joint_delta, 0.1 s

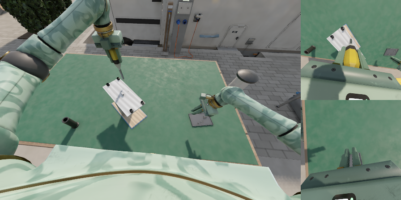R joints 35 53 -52 98 104 -79 -49, 410 -233 126, 0 46 -89, 98 17 8, 10. L joints 80 33 -59 81 131 -140 98, 536 217 369, 0 -5 -100, 1 -100 5, 33. Torso joints 413. Base. Head 5 57. Camera 113 6 677, 54 5 -84, 9 -100 0

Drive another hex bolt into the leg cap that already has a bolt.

R520502474464438458501501 L503483523408450484420467 B500500500
